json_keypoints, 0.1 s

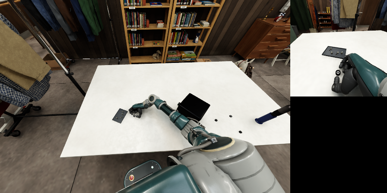R 484 -81 -2, -34 46 -82, 76 65 5, 17, tips 18 23 106, 17 68 108, 6 43 73, -10 41 65, -22 39 59. Base. Head -22 52. Camera 122 -32 715, 57 -23 -79, -38 -93 0
{"arm": {"points": [524.2, -135.9, 96.9, 469.4, -93.1, -2.6, 497.7, -68.7, -0.7], "thumb": [17.5, 23.1, 106.1], "index": [17.1, 67.6, 108.1], "middle": [6.4, 43.4, 73.4], "ring": [-10.1, 40.9, 64.6], "little": [-21.7, 39.3, 58.8]}, "base": [0.0, 0.0, 0.000], "head": [-0.386, 0.909]}

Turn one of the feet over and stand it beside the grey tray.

{"arm": {"points": [523.3, -136.7, 97.5, 467.6, -94.5, -2.1, 497.6, -68.7, 0.0], "thumb": [16.4, 21.4, 106.7], "index": [17.1, 67.6, 108.0], "middle": [6.4, 43.5, 73.6], "ring": [-10.1, 40.9, 64.7], "little": [-21.5, 39.3, 58.9]}, "head": [-0.388, 0.909]}
